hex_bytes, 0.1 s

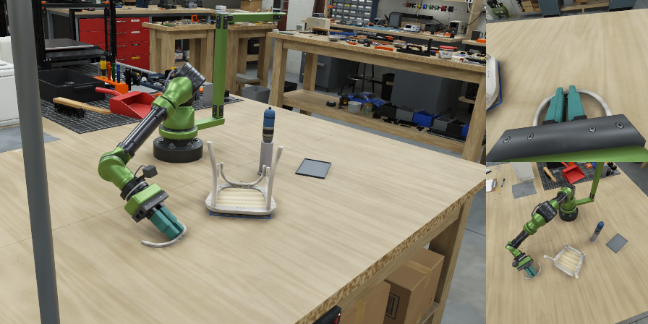R -125 577 1014, 75 58 -33, -41 0 -91, 11. Camera 596, 2 36 93, 100 -6 0

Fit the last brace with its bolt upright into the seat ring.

8188067BC7FD7F279674D
